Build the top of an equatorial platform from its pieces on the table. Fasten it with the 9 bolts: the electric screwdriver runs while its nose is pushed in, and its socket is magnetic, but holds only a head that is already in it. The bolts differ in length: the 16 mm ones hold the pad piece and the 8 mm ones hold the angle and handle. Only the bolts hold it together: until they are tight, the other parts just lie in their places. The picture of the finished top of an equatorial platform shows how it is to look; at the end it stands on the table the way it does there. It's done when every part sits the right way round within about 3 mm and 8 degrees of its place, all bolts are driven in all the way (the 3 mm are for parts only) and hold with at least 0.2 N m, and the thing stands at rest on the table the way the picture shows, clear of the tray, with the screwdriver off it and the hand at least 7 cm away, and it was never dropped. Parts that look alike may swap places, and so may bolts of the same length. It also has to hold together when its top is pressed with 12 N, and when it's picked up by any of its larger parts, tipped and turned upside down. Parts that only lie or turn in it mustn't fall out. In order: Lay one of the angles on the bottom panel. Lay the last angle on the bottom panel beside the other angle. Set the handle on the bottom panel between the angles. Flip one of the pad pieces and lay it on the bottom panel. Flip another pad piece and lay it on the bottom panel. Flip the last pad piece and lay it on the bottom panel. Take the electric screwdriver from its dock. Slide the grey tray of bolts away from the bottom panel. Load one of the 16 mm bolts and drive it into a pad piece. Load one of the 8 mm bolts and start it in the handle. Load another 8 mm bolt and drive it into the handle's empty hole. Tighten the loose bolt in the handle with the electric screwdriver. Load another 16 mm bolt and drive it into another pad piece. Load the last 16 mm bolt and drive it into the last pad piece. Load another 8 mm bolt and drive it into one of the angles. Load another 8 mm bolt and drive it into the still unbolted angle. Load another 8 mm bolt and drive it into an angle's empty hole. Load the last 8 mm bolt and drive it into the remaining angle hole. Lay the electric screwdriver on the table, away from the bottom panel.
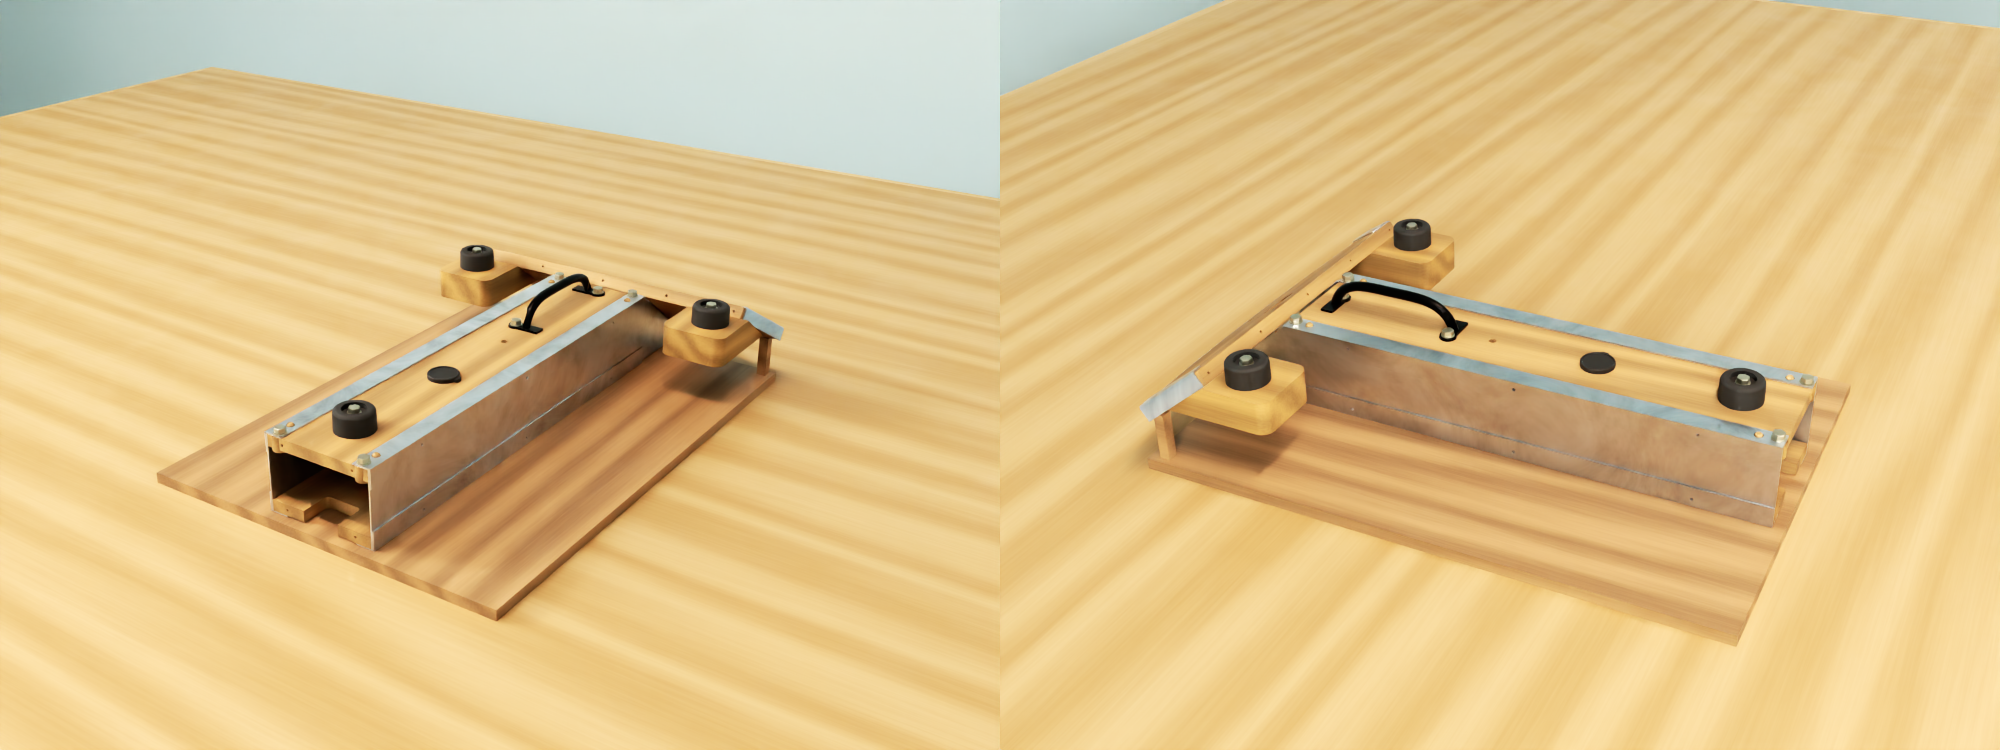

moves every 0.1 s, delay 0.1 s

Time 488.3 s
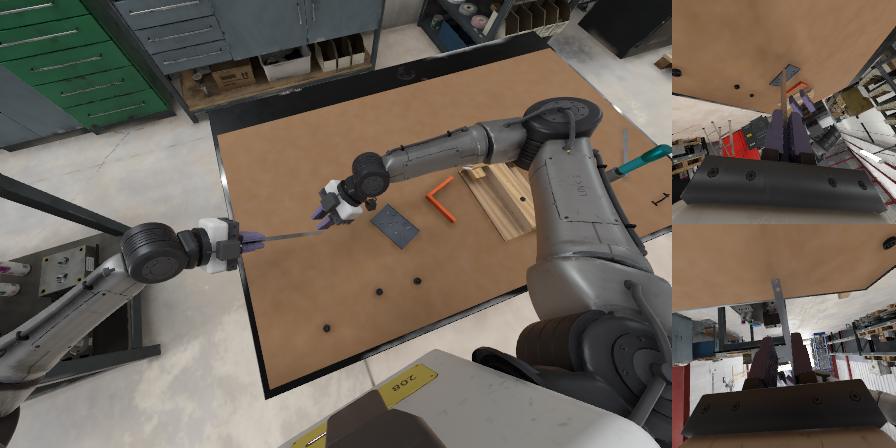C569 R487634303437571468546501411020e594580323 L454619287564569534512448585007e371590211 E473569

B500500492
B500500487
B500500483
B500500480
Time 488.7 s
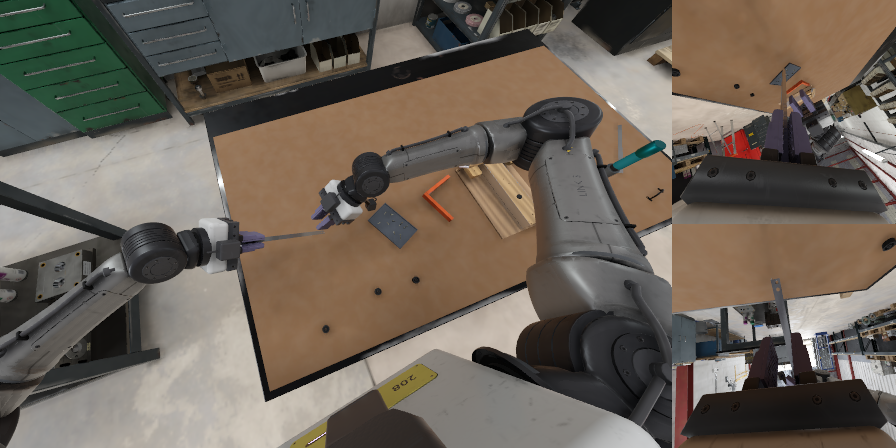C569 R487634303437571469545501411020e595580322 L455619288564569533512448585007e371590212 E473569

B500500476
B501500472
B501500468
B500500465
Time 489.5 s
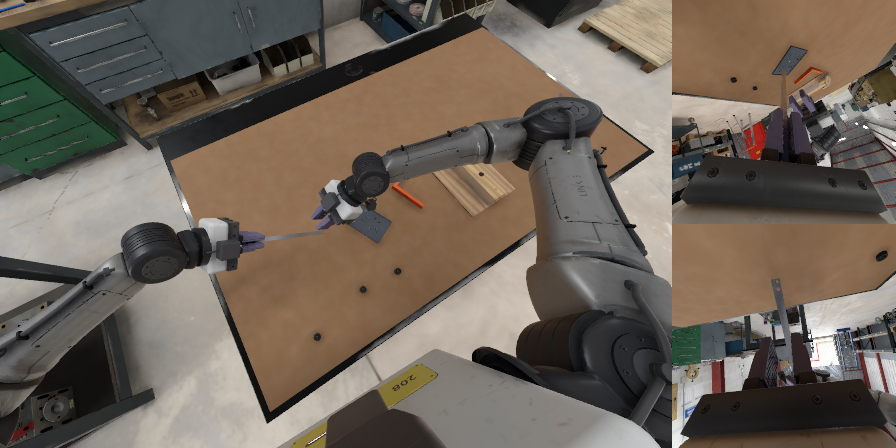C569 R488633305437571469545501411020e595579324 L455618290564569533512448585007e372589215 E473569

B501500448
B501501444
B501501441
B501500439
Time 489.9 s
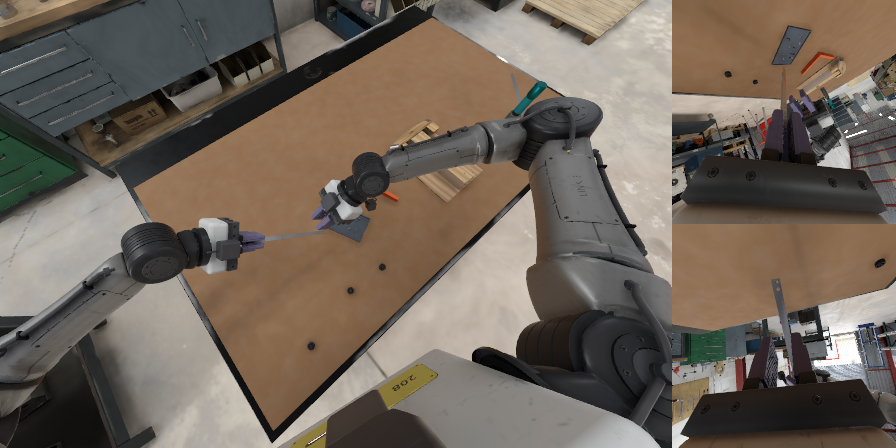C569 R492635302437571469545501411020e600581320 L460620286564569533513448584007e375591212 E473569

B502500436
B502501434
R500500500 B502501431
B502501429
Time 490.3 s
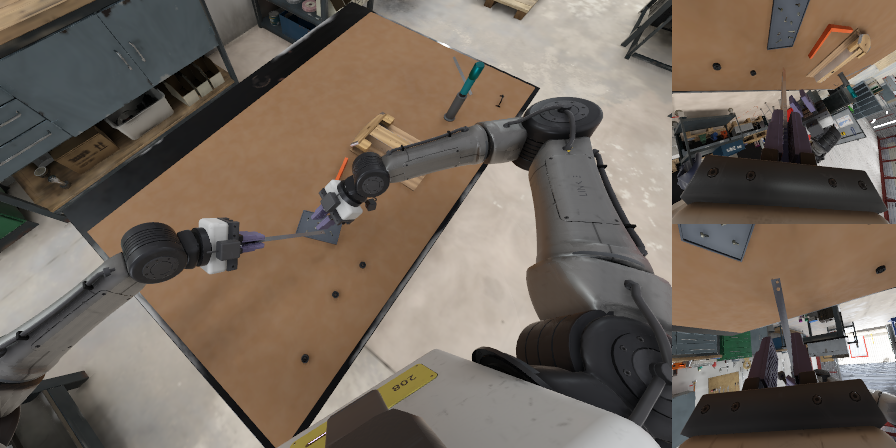C569 R489636301437571470544501410020e597582318 L457621286565569532513448584007e372592211 E473569

B502501426
B503501424
B503502422
B502502421
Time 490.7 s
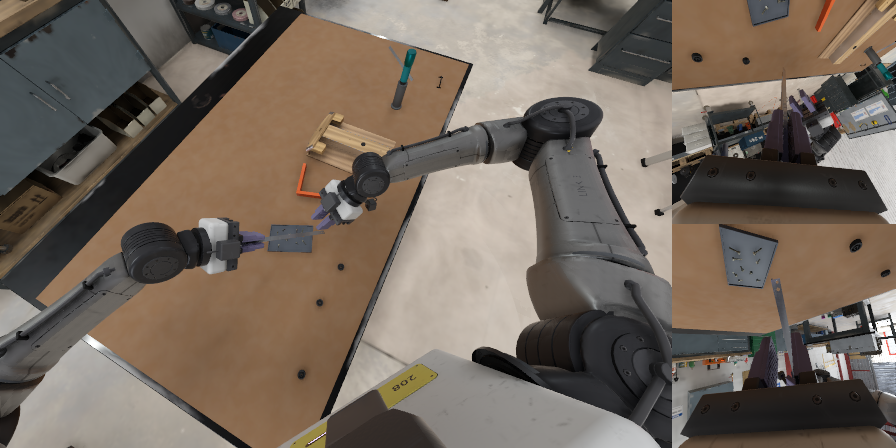C569 R493634303436571471543501410020e601580319 L460619288565569531515448584007e374590216 E473569

B502502419
B503503418
B503503417
B502503416
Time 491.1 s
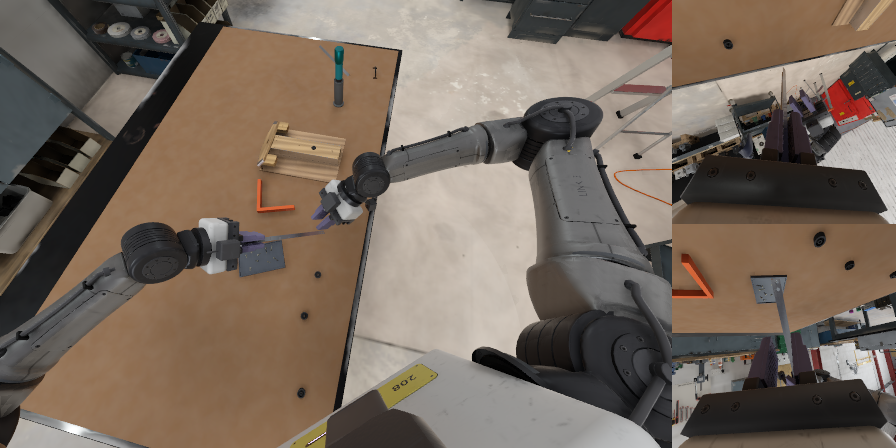C569 R496632300437571469545501411020e603578318 L463617285564569533513448585007e379588210 E473569

B502503415
B502504414
B502504413
B502504413
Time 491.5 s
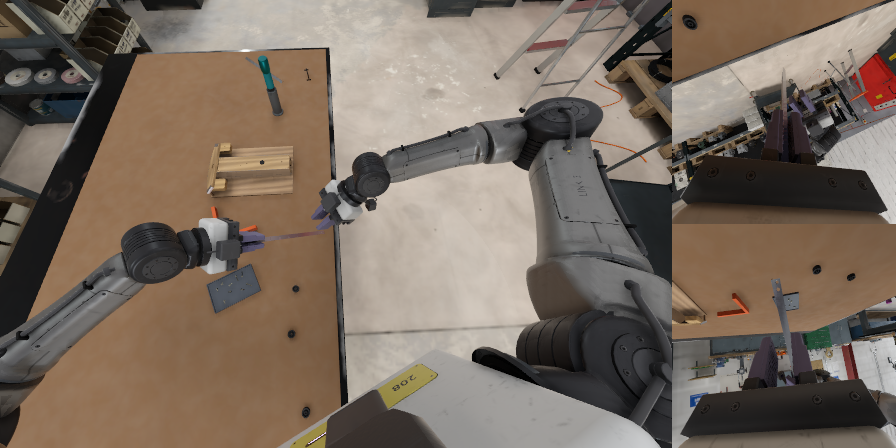C569 R491634302436571471542501409020e599580318 L458619288565569531515448584007e372590216 E473569

B501504413
B501504414
B501504414
B501504414
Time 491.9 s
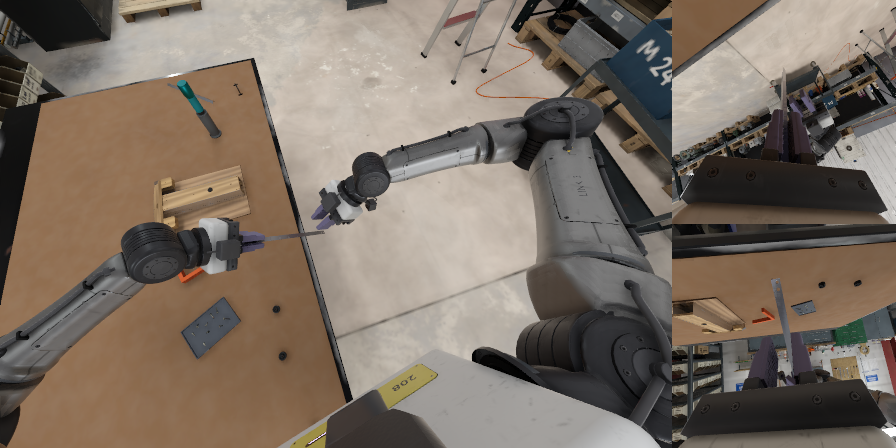C569 R495635301437571470544501410020e603581319 L462620286565569532514448584007e378591212 E473569

B500504415
B500504415
B500504417
B499504418
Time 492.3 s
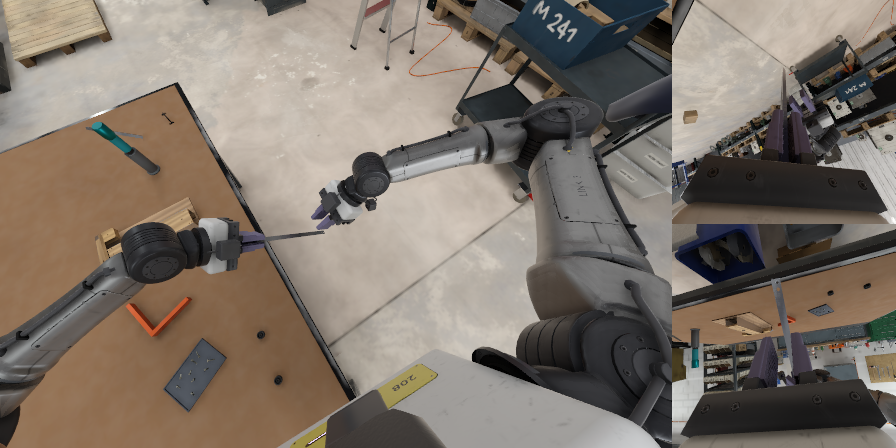C569 R492634303437571470544501410020e600580320 L459619288565569532514448584007e374590214 E473569

B499504419
B499503421
B499503423
B499503424
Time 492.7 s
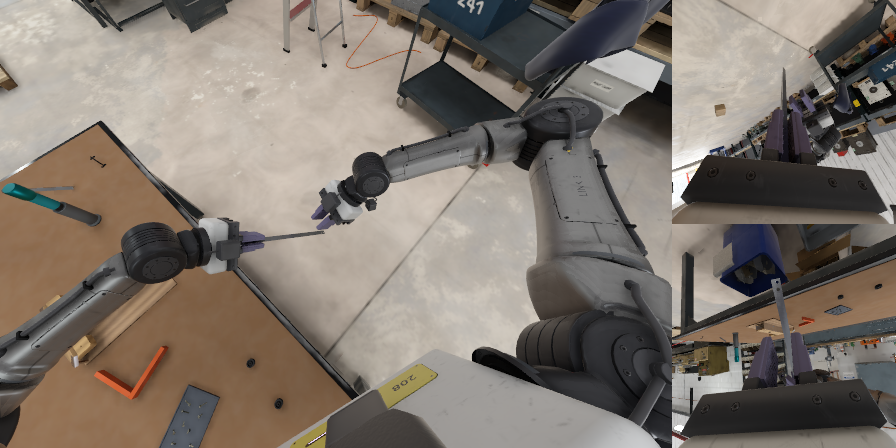C569 R490632303437571470544501410020e598578321 L458617288564569532513448584007e373588214 E473569

B499502425
B499502427
B499502431
B499502434
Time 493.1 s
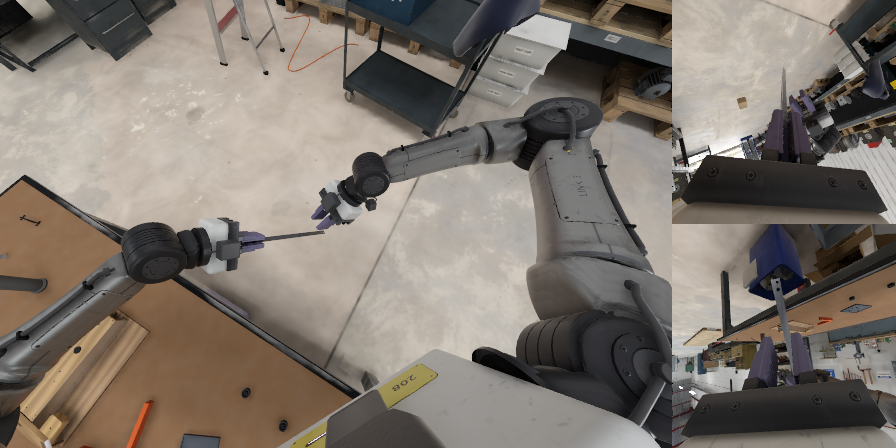C569 R492635301436571470544501410020e599581318 L459620286565569532514448584007e374591213 E473569

B499501436
B499501438
B499501441
B499501444
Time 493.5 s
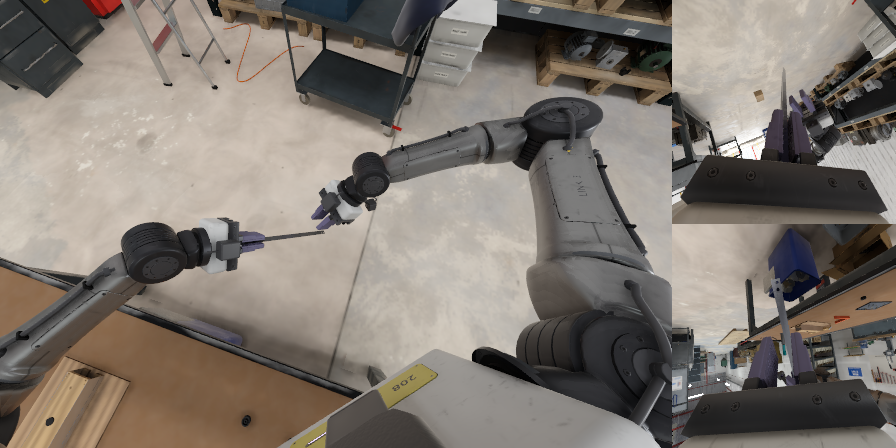C569 R494632300437571469545501411020e601578319 L462617284564569533512448585007e378588209 E473569

B499501447
B499500450
B499500453
B500501457
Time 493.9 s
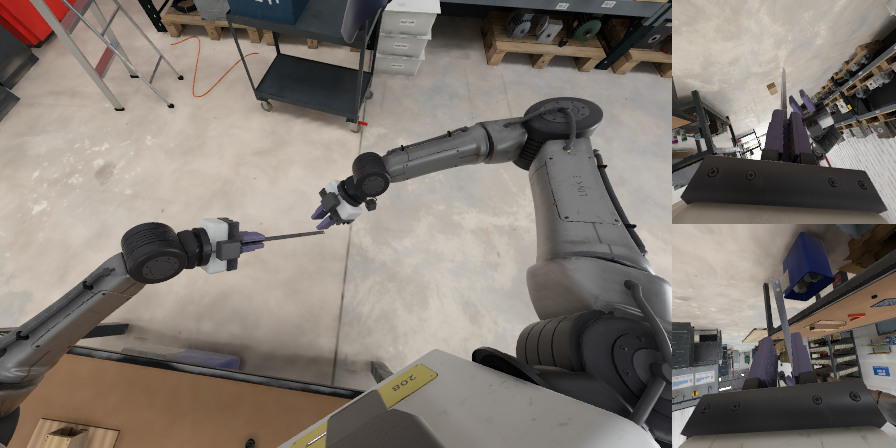C569 R492636303437571469545501411020e599582322 L459621288564569533512448585007e376591213 E473569

B500501461
B499500464
B499500468
B500500471
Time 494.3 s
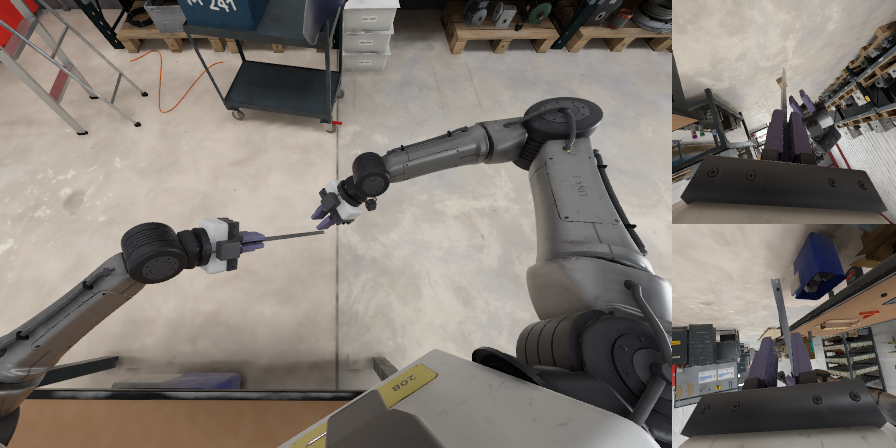C568 R488633307437571468546501411020e595579328 L456618291564569534511448585007e373589215 E473569

B500500476
B500500480
B500500483
B500500487
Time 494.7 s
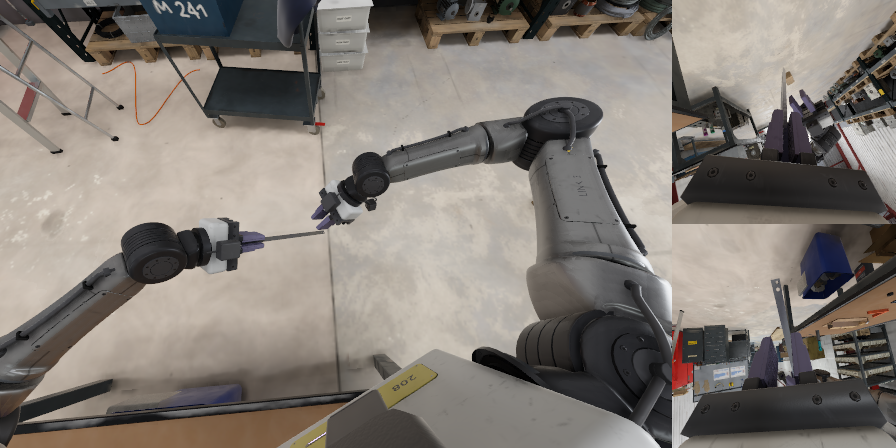C569 R492636303437571468547501412020e599582323 L460621287564569534511448585007e377592210 E473569

B500500491
B500500495
hold
hold
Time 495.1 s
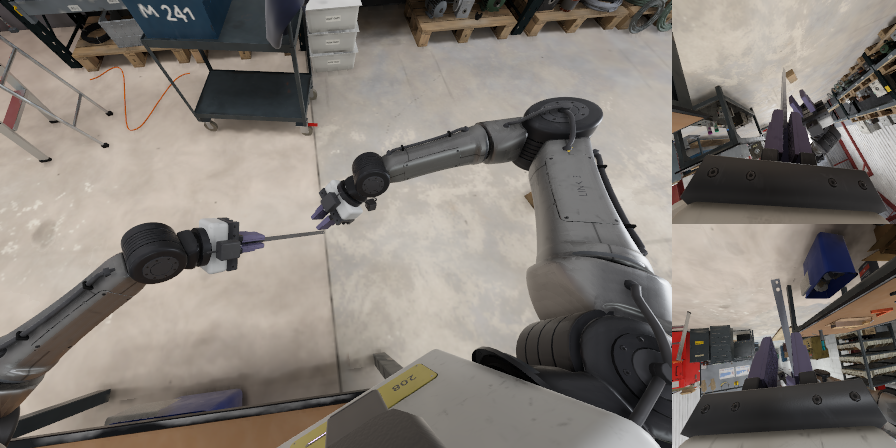C569 R488636304438571468547501412020e595582325 L456621288563569534511448585007e374591211 E473569

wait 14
E505499
E522497
E551493
E585489
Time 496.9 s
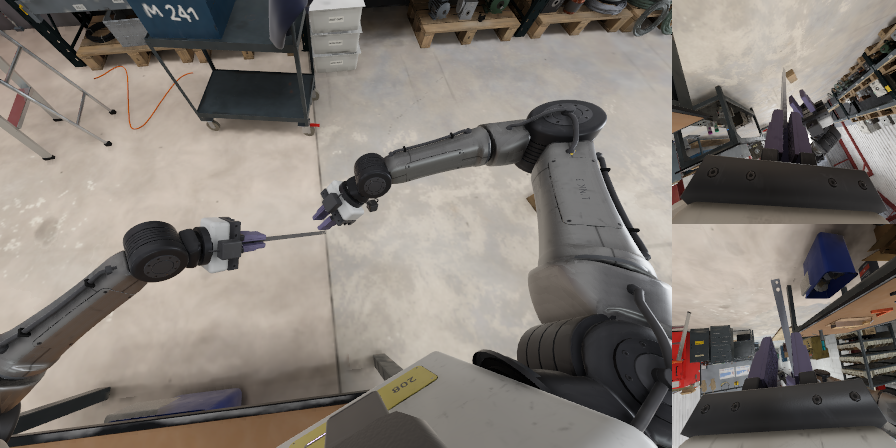C569 R489636304437571468546501411020e596582324 L456621288564569534512448585007e373591212 E474569

E614485
E635483
E644481
E642482
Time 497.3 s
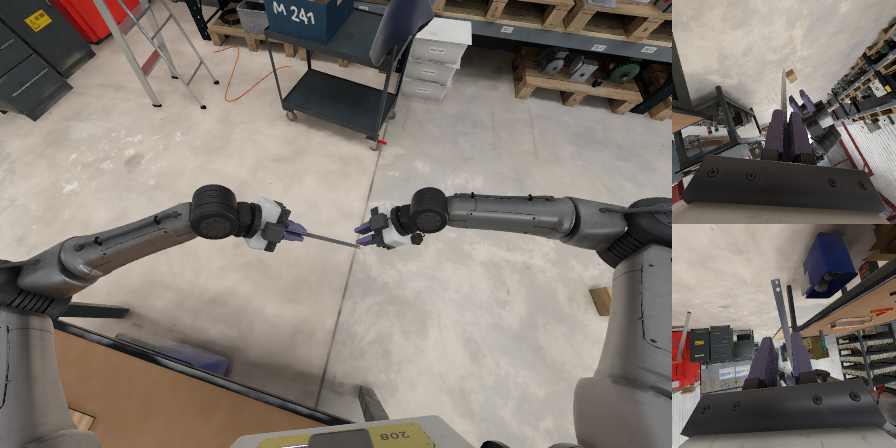C565 R513633305430571493511501401020e620579285 L477618302572569508541448575007e372589261 E500565

E628483
E603487
E569491
hold
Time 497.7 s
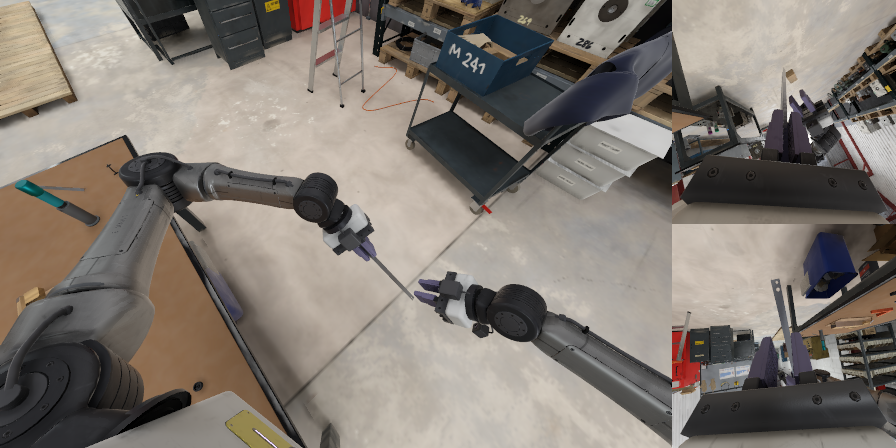C561 R547634281439571534452501412020e624580204 L516619299564569466577448538007e407590325 E533561

hold
hold
hold
hold
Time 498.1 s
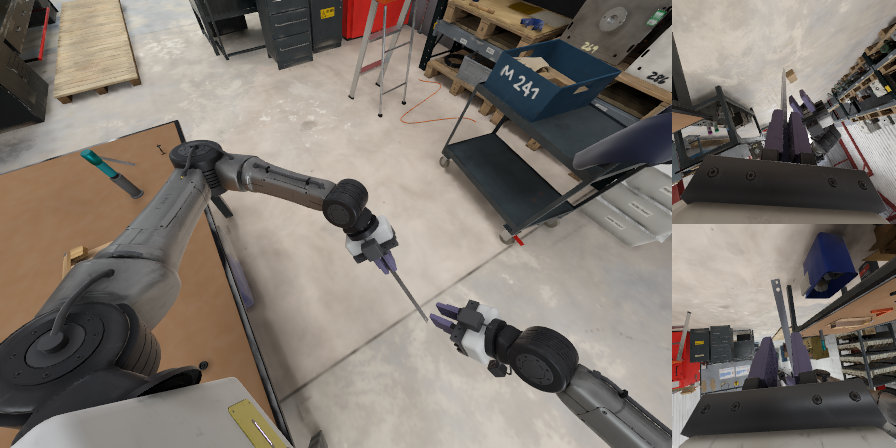C560 R557637267446571545437501422020e618583177 L529622291557569455582448524007e426592336 E540560

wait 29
R501499499499501500500 L498500501
R503496496497503500500 L494500504500498502500
R506492493493506500500 L488498508501496504500
R509488490490509501500 L481496512501495506500
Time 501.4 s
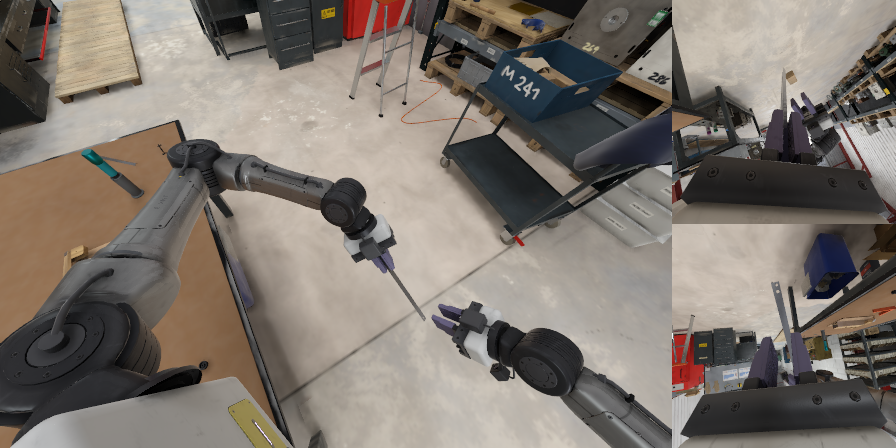C560 R558635266447573544435498424020e618582176 L527622292556570456583450525007e425592336 E540560

R512484487486513501500 L472495519501493508500
R515479483482518500500 L464495524502491510500
R517477481481521500500 L460495527502490511500
R518477479481522499500 L459494528502490512500
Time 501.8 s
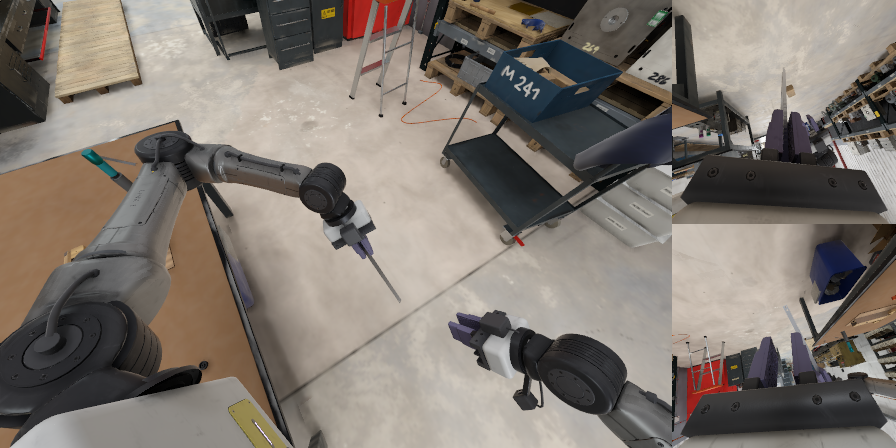C560 R564627260456582538419483444020e619574172 L514619301551578465585460534007e414587335 E540560

R518476479481522499500 L459494527502489512500
R518473479481524498500e499474488 L458494527503489511500
R518471479482526497500 L457495527503489511500
R518472479483526496500 L457495527504488511500e467483485
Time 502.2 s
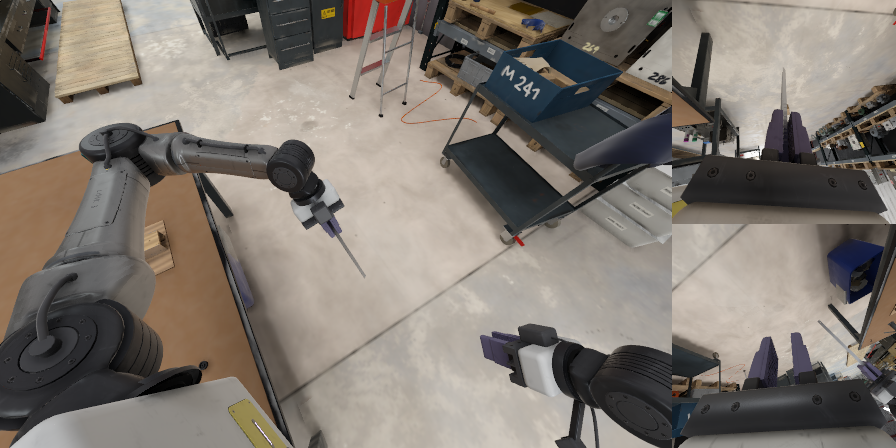C560 R572616251470592526405474482020e619564166 L495617313542587476584473547007e398579331 E540560

R518474479484526496500 L458496527504488511500
R518476479485525495500 L460498526504488510500
R519476478486525494500 L461498526504488509500
R519474477487526493500 L460494527504488509500
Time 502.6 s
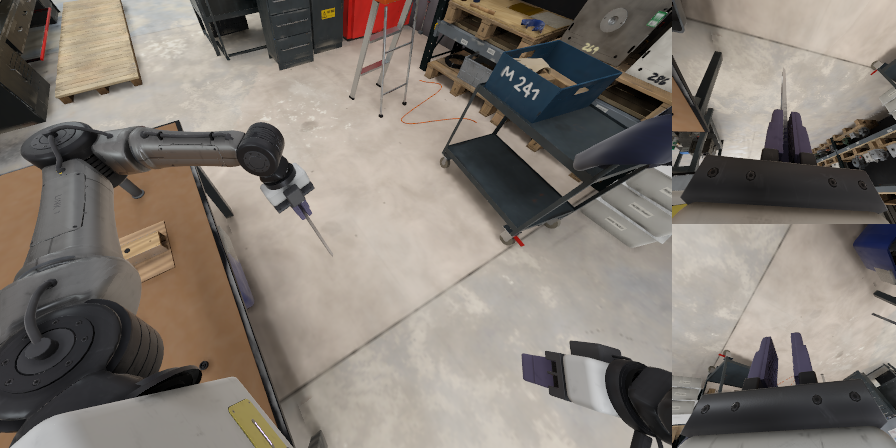C560 R580605242485598513405482526020e618556160 L477616324532594488577482561007e384574324 E540560

R516476480489524493500 L459493528505488508500
R514480485492519494500 L458494529506487508500
R510485490494514495500 L458495529506487508500
R507490493496510496500 L458496528506487508500
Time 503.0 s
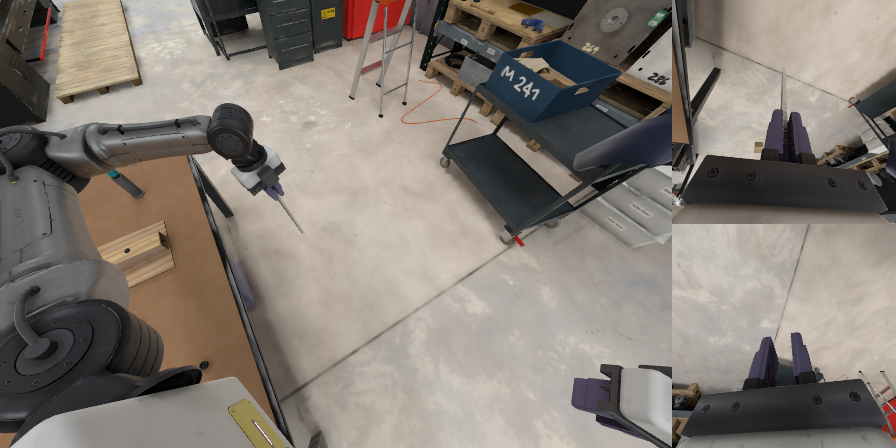C560 R587596234497600503418496557020e616551156 L459613336521598500566486574007e373570316 E540560

R504495496498505498500 L457495529506487508500
R502498498499502500500 L457493529507487507500e484497483
R500500500e499496500 L458492528507486506500
L456491527508486506500e486497483
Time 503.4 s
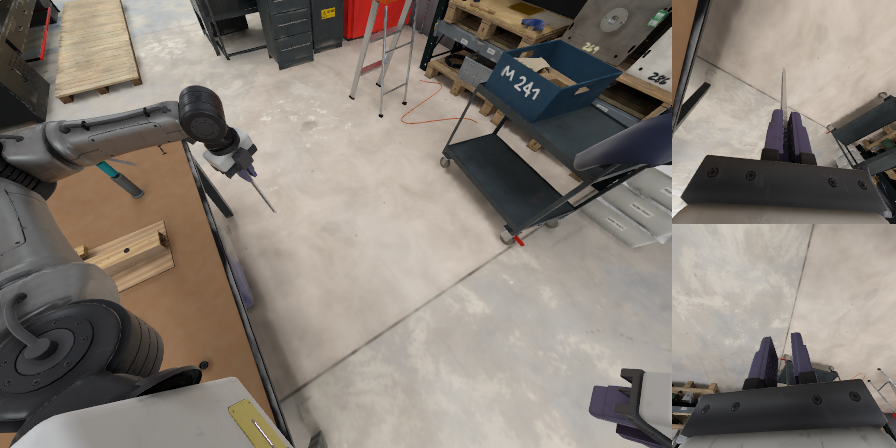C560 R588593233499600500422499563020e616549155 L440610349509599513552485584007e365567308 E540560

L456492526508487506500
L457494525508487506500
L457494526509487506500
L457495527509487505500
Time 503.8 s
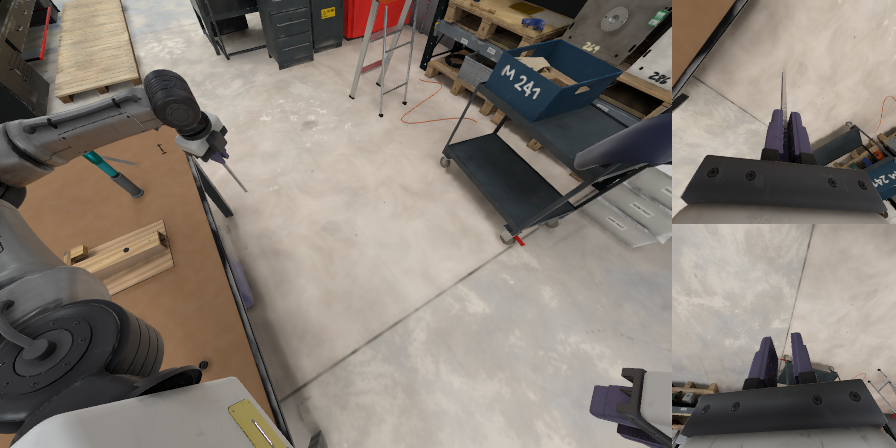C560 R588593233499600500422499563020e616548155 L421606360497597525535478591007e359565300 E540560

L457494527509487504500e492500488
R500500500 L457494526510488504500
L457493526511488504500
L458493528511488504500
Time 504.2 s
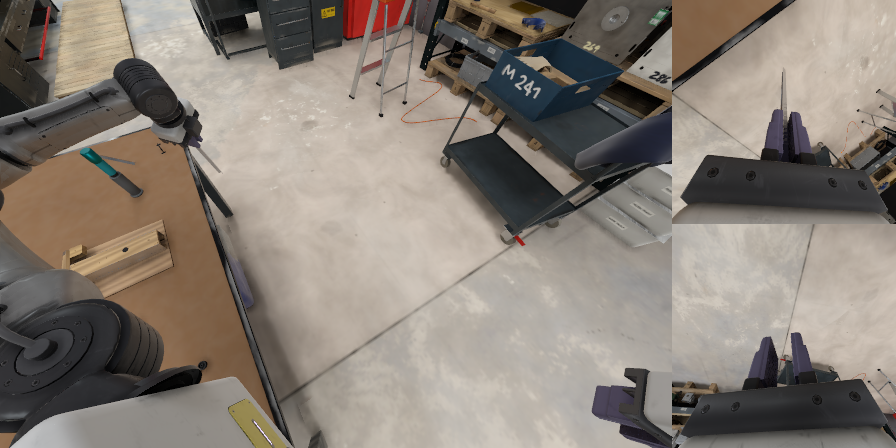C560 R588592233499600500422499563020e616547155 L402602371485592536519467592007e355563295 E540560

L458493529511488503500
L459493529511488502500e499502498
Re500497500 L459493529511488502500
L458492530512489503500e500502502
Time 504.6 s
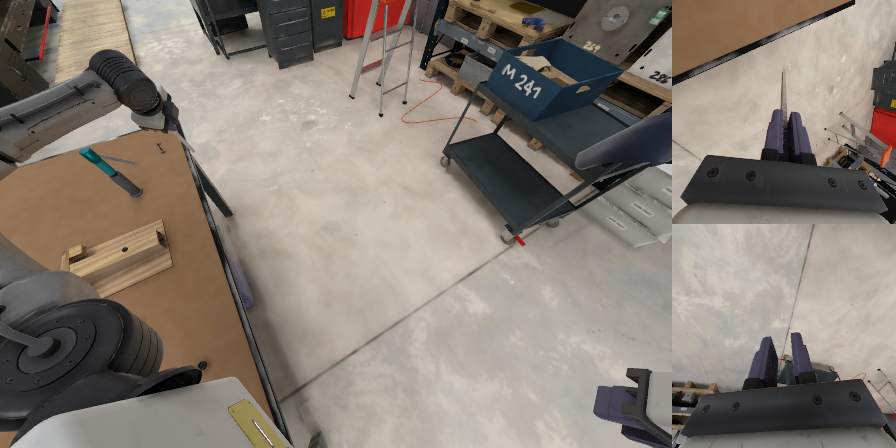C560 R589592234499600500423499563020e616547156 L384599385474584547504453588007e355562294 E540560

L458493529512490502500
L461495526512490501500
L461495526512490502500
L460493529513491502500
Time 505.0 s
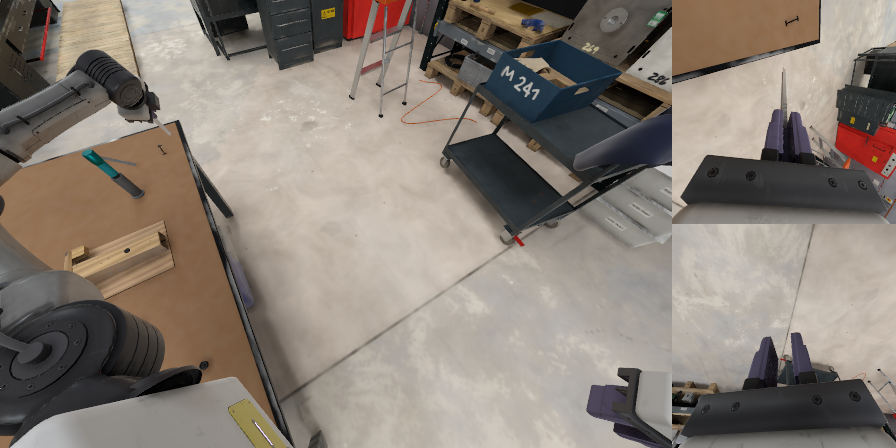C560 R588594233499600500422499563020e616548155 L364598396463575555492438578007e355564294 E540560

L460492531514491501500
L460492530514491501500
L460493529514491501500
L459493529514491500500
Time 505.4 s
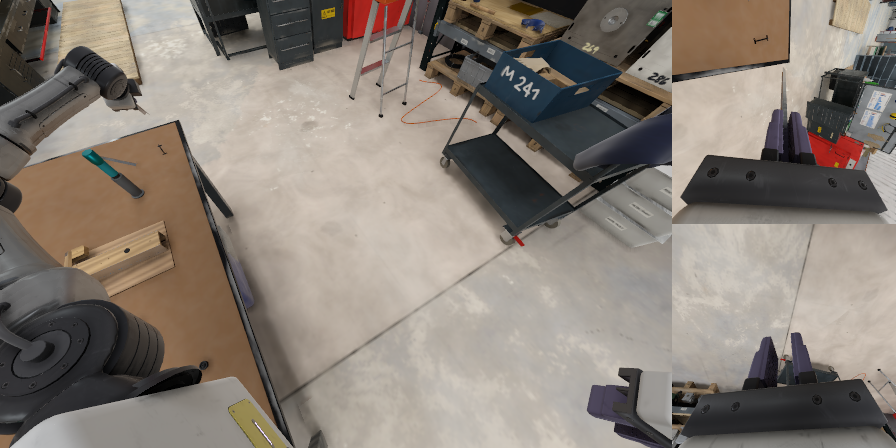C560 R588594233499600500422499563020e616548155 L346595408453562563483424562007e358565298 E540560

L459493528514492500500
L459492528515493500500
L463492525514493500500
L470493520511494500500
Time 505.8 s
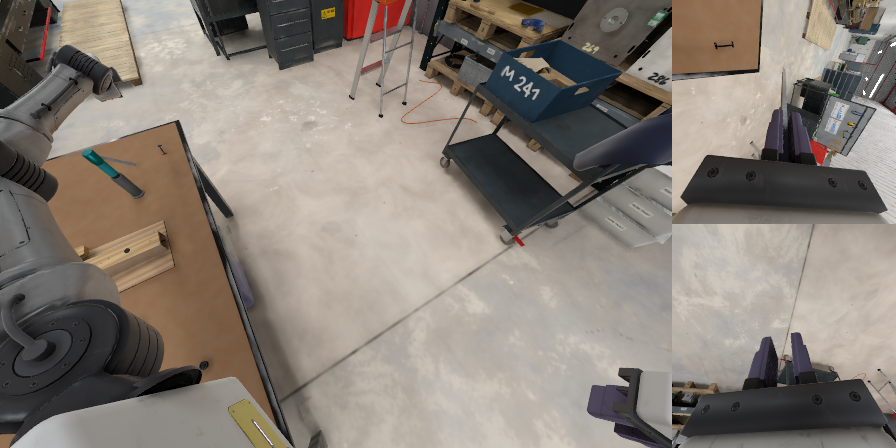C560 R588594233499600500422499563020e616548155 L327592420445549568476413543007e365568308 E540560

L479494515509496500500
L487496510506498500500
L494498506503499500500
L498500503
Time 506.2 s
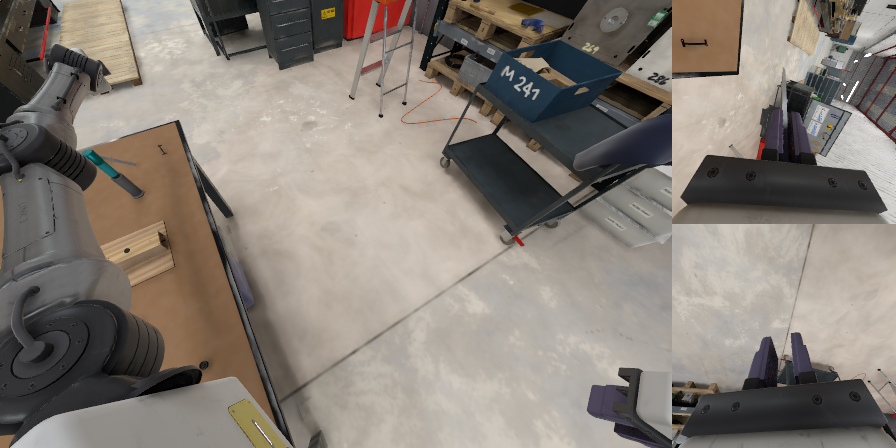C560 R588594233499600500422499563020e616548155 L318590426442541570473409531007e374570317 E540560

hold
hold
hold
hold
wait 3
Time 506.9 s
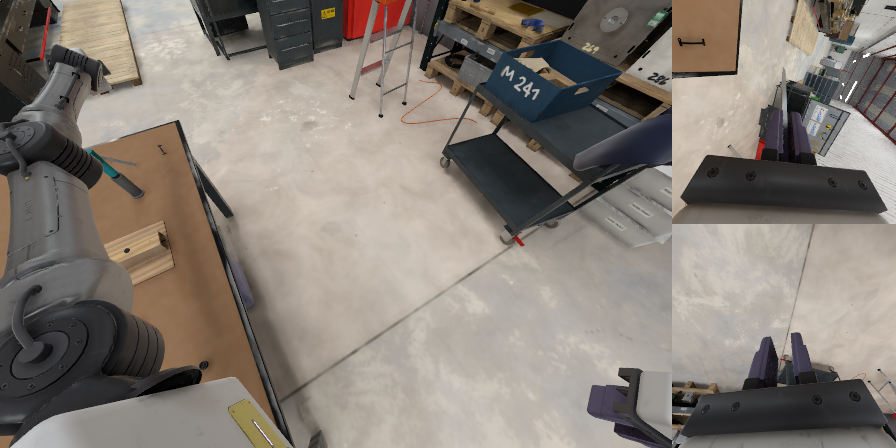C560 R588594233499600500422499563020e616548155 L318590426442541570473409531007e376570319 E540560

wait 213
R500501500 L500501500
R500505500e500507500 L500504500
R500510500 L500509500
R500514500e500515500 L500514500e499514499
R500517500e500519500 L500518500e499519499
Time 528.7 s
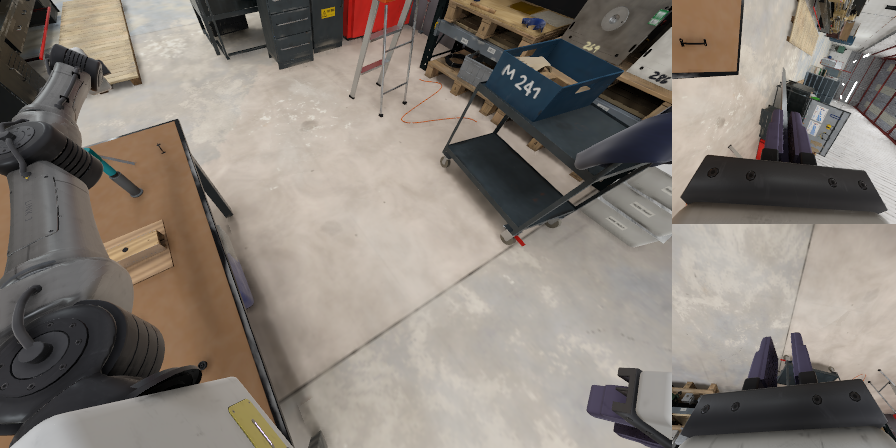C560 R588594233499600500422499563020e616548155 L318590426442541570473409531007e376571319 E540560

R500522499e499524500 L500522500500500501500e499524500
R500524500e499526500 L500525500e500525500
R500528500e499529500 L500529500e500529500
R500531500e499532500 L500531500e500532500
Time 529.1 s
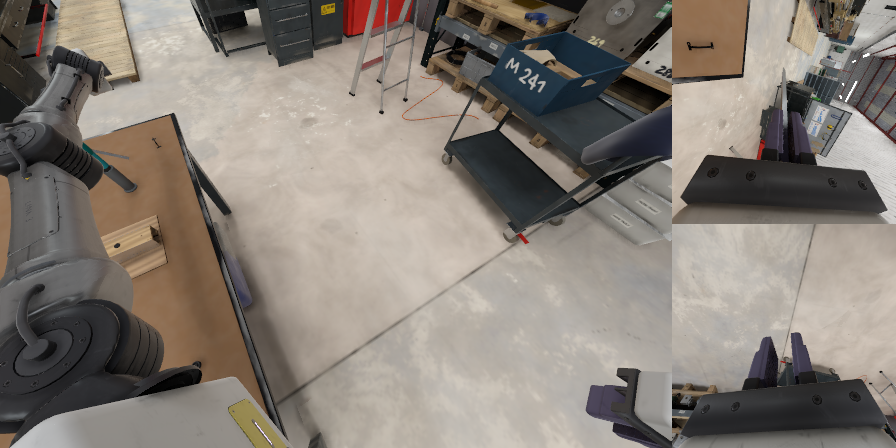C560 R589595234499600500423499563020e616549156 L320591429442540571474408531007e377572321 E540560

R500534500e498534500 L500534500e500534500
R500536500e497536500 L500535500e499536500
R500536500e496537499 L500536500e499537500
R500536500e495538499 L500536500e498537500
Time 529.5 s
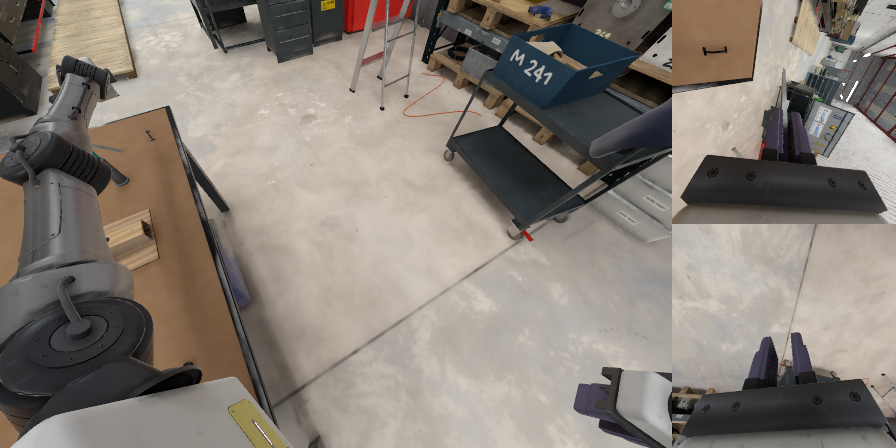C560 R592599234499600500423499564020e620554156 L325596430442540571475408531007e382576322 E540560

R500537500e494538499 L500536501e498537500
R500536500e493537499 L500535501e497537500
R500534501e492535498 L500534501e496536500
R500532501e492533498 L499532501e494535500
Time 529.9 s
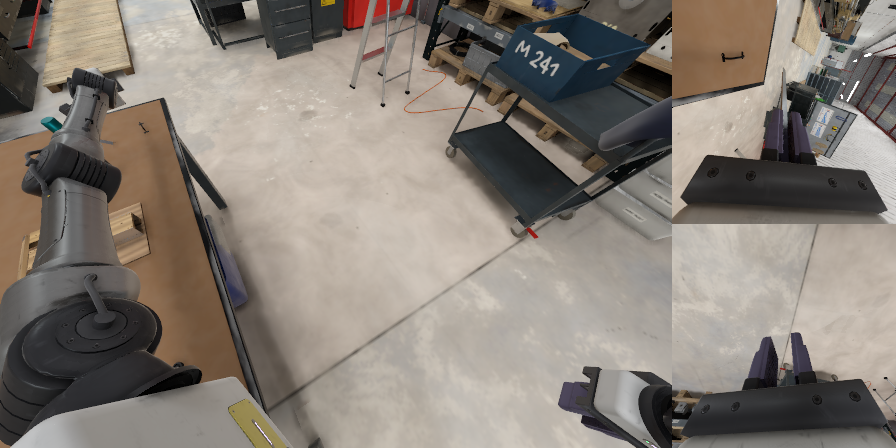C560 R587608239499600500422499563020e616562162 L316604431441540570474408530007e376584324 E540560

R499529500e491531498 L499529502e494532500
R500526500e491527497 L499526502e493530500
R500523500e491523498 L499523502e492527500
R500519500e491520498 L500519502e492523500
